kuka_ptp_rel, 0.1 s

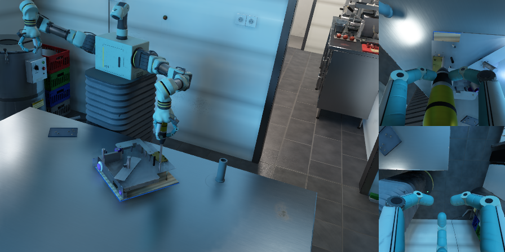R joints 123 69 -89 114 -126 150 -81, 356 -369 348, 0 0 -100, -34 -94 0, 36, tips 0 -26 133, 23 13 133, -22 13 133. L joints 98 65 -87 57 -140 127 -46, 482 613 212, -3 3 -100, 99 13 -2, 28, tips 0 22 132, 18 -9 132, -21 -12 132. Torso joints 309. Base. Camera 1734 1353 1025, -80 -39 -46, -49 86 11

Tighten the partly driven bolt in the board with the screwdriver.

R: GRIP(36.0)
L: PTP_REL {A1 -0.62, A2 0.08, A3 0.30, A4 0.11, A5 0.29, A6 -0.56, A7 0.39}
L: GRIP(13.8)
